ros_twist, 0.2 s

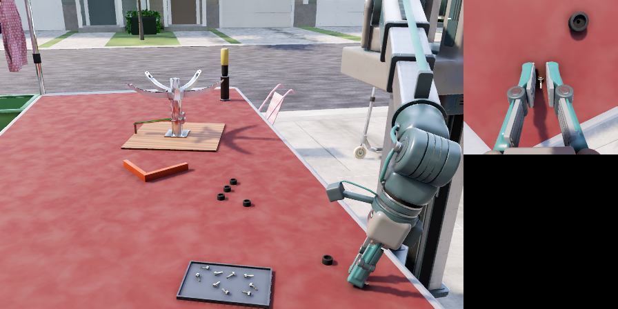R 460 647 20, 26 -15 -95, -51 -86 0, 12. Base. Camera 783 1169 456, -19 -91 -36, -98 20 0

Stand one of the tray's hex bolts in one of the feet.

twist: {linear: {x: 0.005, y: -0.005, z: 0.003}, angular: {x: 0.31, y: 0.60, z: 0.00}}
gripper: {position: 0.012}
cmd_vel: {linear: {x: 0.000, y: 0.000}, angular: {z: 0.00}}
